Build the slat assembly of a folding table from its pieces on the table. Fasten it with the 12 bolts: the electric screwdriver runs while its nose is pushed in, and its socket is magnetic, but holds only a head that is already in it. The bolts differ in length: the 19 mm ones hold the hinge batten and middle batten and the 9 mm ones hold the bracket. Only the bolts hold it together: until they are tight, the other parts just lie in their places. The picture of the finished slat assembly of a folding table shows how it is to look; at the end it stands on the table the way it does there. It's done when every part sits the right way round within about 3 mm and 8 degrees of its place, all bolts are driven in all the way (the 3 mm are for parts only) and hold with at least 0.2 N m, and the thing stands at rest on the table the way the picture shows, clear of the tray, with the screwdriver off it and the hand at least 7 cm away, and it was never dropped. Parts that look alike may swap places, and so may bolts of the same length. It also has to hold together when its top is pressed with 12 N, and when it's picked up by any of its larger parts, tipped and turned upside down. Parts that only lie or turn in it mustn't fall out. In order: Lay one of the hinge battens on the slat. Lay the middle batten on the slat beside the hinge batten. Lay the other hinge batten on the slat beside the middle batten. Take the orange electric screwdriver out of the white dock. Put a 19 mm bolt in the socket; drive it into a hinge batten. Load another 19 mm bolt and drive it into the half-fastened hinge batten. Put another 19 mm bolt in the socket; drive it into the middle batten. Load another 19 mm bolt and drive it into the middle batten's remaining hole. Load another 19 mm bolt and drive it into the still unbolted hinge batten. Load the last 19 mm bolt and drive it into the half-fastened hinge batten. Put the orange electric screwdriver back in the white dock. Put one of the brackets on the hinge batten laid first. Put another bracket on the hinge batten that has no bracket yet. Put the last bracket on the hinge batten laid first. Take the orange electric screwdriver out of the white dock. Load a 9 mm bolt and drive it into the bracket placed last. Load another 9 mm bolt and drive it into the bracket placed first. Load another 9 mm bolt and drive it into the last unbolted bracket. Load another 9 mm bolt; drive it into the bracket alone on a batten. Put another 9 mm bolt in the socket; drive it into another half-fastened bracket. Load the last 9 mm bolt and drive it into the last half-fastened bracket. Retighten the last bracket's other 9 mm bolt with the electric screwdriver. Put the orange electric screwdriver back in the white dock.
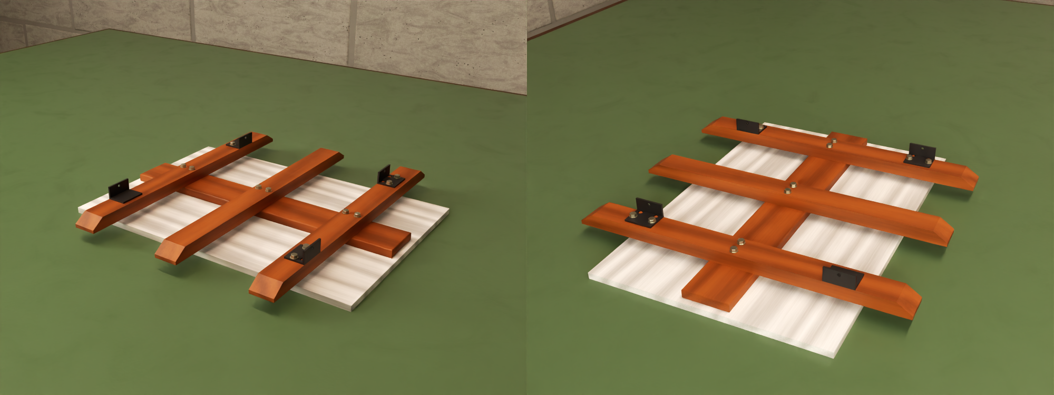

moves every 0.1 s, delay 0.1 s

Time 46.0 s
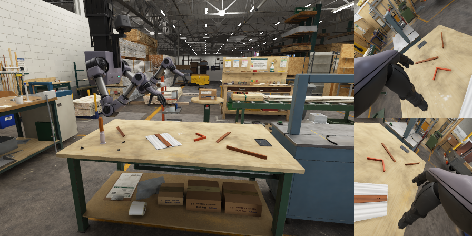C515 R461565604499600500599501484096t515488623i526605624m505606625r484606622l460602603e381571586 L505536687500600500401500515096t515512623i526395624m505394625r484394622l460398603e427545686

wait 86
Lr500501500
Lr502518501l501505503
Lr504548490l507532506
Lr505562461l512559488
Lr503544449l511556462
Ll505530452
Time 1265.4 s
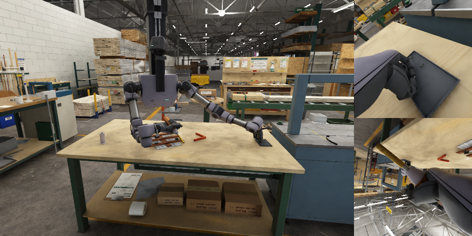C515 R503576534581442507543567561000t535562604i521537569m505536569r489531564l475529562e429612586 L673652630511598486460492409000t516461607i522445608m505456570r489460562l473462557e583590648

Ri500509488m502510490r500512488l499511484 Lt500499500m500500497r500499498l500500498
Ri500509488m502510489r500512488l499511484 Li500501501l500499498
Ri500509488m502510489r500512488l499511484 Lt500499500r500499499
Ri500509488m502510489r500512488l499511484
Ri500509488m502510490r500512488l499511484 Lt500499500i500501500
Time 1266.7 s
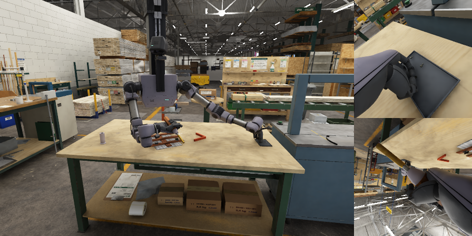C515 R503576534581442507543567561000t535562604i521537569m505536569r489531564l475529562e429612586 L673652630511598486460491409000t516460607i521447608m505456566r488458559l473461554e583590648

Ri500509488m502510489r500512488l499511484 Li500503499
Ri500509488m502510489r500512488l499511483 Lt501496499m500499500
Ri500509488m502510489r500512488l499511483 Lt501495498i500504498r500500499l500500499
Ri500509488m502510490r500512488l499511484 Li500505498m500500498
Ri500509488m502510490r500512488l499511484 Lt501494497i499506497r500500498
Ri500509488m502510490r500512488l499511484 Lt501493497m500500498l500499499
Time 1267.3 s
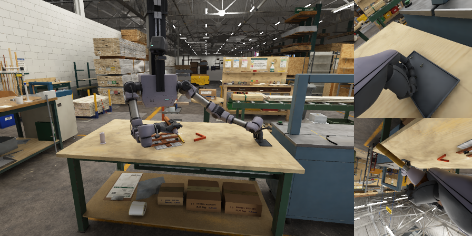C515 R503576534581442507543567561000t535562604i521537569m505536569r489531564l475529562e429612586 L673652630511598486460491409000t516459607i521447608m505456566r488458559l473461554e583590648

Ri500509488m502510489r500512488l499511484 Lt501492496i499507496r500499498l500499498
Ri500509488m502510489r500512488l499511484 L500500500i499508496m500499498
Ri500509488m502510490r500512488l499511484 Lt502491496
Ri500509488m502510490r500512488l499511484 Lm500500498r500500499
Ri500509488m502510490r500512488l499511484 Lt502491495m500500499
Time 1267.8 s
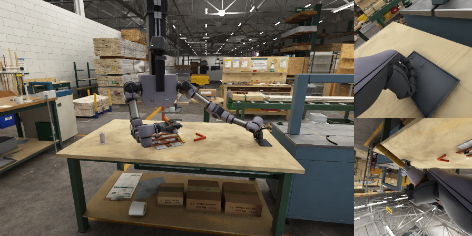C515 R503576534581442507543567561000t535562604i521537569m505536569r489531564l475529562e429612586 L673652630511598486460491409000t515459608i521447609m505455564r488457557l472460552e583590648

Ri500509488m502510490r500512488l499511484 Ll500499499
Ri500509488m502510490r500512488l499511484 Lr500499499
Ri500509488m502510489r500512488l499511484 Lt502489493i499510493
Ri500509488m502510489r500512488l499511484 Lt503488493i499511493
Ri500509488m502510489r500512488l499511484
Ri500509488m502510490r500512488l499511484
Ri500509488m502510490r500512488l499511484
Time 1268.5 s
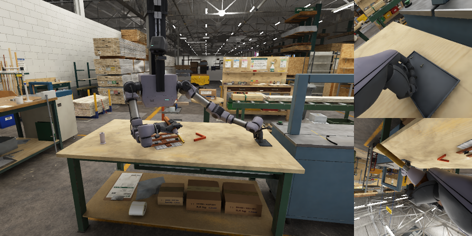C515 R503576533581442507543567561000t535562604i521537569m505536569r489531564l475529562e429612586 L673652630511598486460491409000t515459608i521447609m505455563r488457556l472459551e583590648

Ri500509488m502510490r500512488l499511484
Ri500509488m502510490r500512488l499511484
Ri500509488m502510490r500512488l499511484
Ri500509488m502510490r500512488l499511484
Ri500509488m502510490r500512488l499511484
Ri500509488m502510489r500512488l499511484
Ri500509488m502510489r500512488l499511484 Lt503489494i499510494
Ri500509488m502510489r500512488l499511484 Lt503491495i500508495
Ri500509488m502510490r500512488l499511484 L500500499t503493496i500507496
Ri500509488m502510490r500512488l499511484 L500498499t502494496i499506496
Ri500509488m502510490r500512488l499511484 L500495499t502495497i499505497
Ri500509488m502510490r500512488l499511484 L500491500t502497498i500503498
Ri500509488m502510490r500512488l499511484 L499489499
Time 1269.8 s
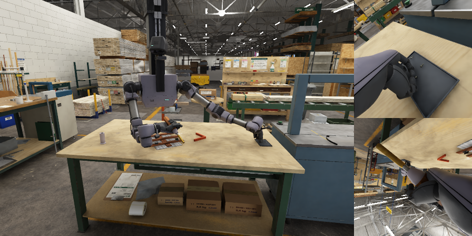C515 R503576533581442507543567561000t535562604i521537569m505536569r489531564l475529562e429612586 L673651630511598486460491409000t516459608i521447609m505455563r488457556l472459551e583590648

Ri500509488m502510490r500512488l499511484 L499492499r500501501
Ri500509488m502510490r500512488l499511484
Ri500509488m502510489r500512488l499511484
Ri500509488m502510489r500512488l499511484
Ri500509488m502510489r500512488l499511484 L501500500l500501501
Ri500509488m502510490r500512488l499511484
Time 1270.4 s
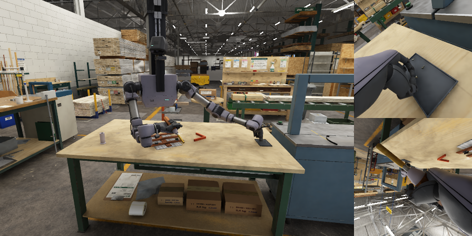C515 R503576533581442507543567561000t535562604i521537569m505536569r489531564l475529562e429612586 L673648630511598486460491409000t516460608i521447609m505455563r488458556l472459551e584590650

Ri500509488m502510490r500512488l499511484
Ri500509488m502510490r500512488l499511484
Ri500509488m502510490r500512488l499511484
Ri500509488m502510490r500512488l499511484
Ri500509488m502510490r500512488l499511484
Ri500509488m502510490r500512488l499511484
Ri500509488m502510489r500512488l499511485 Lt500497499
Ri500509488m502510489r500512488l499511485
Ri500509488m502510489r500512488l499511485
Ri500509488m502510490r500512488l499511484 Lt501496498i500504498
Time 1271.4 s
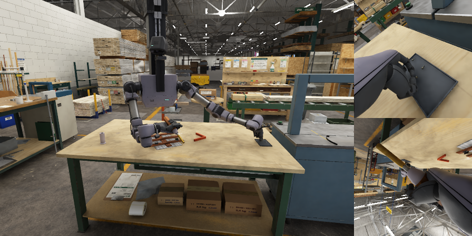C515 R503576534581442507543567561000t535562604i521537569m505536569r489531564l475529562e429612586 L673648630511598486460491409000t516460608i521447609m505455563r488458556l472460552e584589650

Ri500509488m502510490r500512488l499511484
Ri500509488m502510490r500512488l499511484 L500502500
Ri500509488m502510489r500512488l499511484 L501506500
Ri500509488m502510489r500512488l499511484 L501509499
Ri500509488m502510489r500512488l499511484 L500508500
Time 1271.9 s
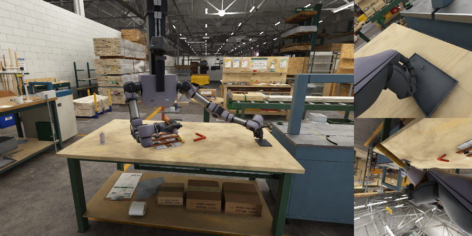C515 R503576534581442507543567561000t535562604i521537569m505536569r489531564l475529562e429612586 L673649630511598486460491409000t516460608i521447609m505455563r488458556l472460552e584589649

Ri500509488m502510490r500512488l499511484 L500505500
Ri500509488m502510490r500512488l499511484 L500504501
Ri500509488m502510490r500512488l499511484 Lt501498499i500502499
Ri500509488m502510489r500512488l499511484 Lt500499500i500501500
Ri500509488m502510489r500512488l499511484 Lt500501500i500499500
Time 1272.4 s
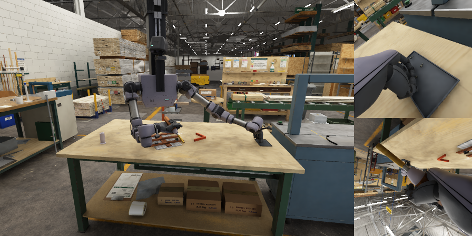C515 R503576534581442507543567561000t535562604i521537569m505536569r489531564l475529562e429612586 L673652630511598486460491409000t516460608i521447609m505455563r488458556l472460552e583590647

Ri500509488m502510489r500512488l499511484
Ri500509488m502510490r500512488l499511484 Lt500502500i500498500m500500501
Ri500509488m502510490r500512488l499511484 Lt500504500i500496500m500501503r500501502l500501502
Ri500509488m502510490r500512488l499511484 Lt500505500i501495500
Ri500509488m502510489r500512488l499511484 Lt500503500
